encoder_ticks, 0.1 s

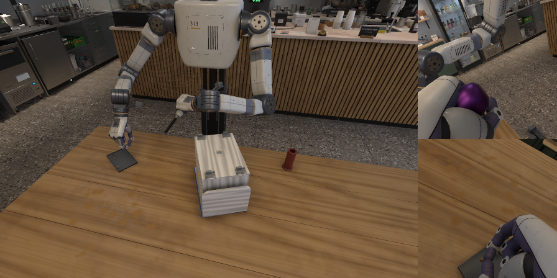R joints -3 43 -14 112 31 -62 38, 466 -287 97, -6 20 -98, 99 -12 -9, 0, tips 18 42 105, 20 54 107, 7 45 62, -10 43 56, -22 42 51. L joints 26 12 -37 102 88 -95 -42, 329 -43 232, -44 -22 -87, 25 90 -36, 0, tips 36 -66 101, 19 -35 72, 6 -34 70, -9 -32 64, -22 -31 61. Torso joints 799. Base. Camera 1104 223 712, -77 -16 -62, -21 98 0
2014,2533,1890,3321,2397,1341,2478,0,18,42,105,20,54,107,7,45,62,-10,43,56,-22,42,51,2340,2190,1625,3213,3047,970,1571,0,36,-66,101,19,-35,72,6,-34,70,-9,-32,64,-22,-31,61,799,0,0,2048

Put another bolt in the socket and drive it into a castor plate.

2059,2548,1860,3311,2480,1347,2403,0,19,51,100,21,44,101,7,44,63,-11,43,56,-21,42,51,2340,2191,1625,3216,3046,971,1571,0,34,-70,98,21,-42,54,7,-45,56,-10,-42,57,-22,-42,48,799,0,0,2048
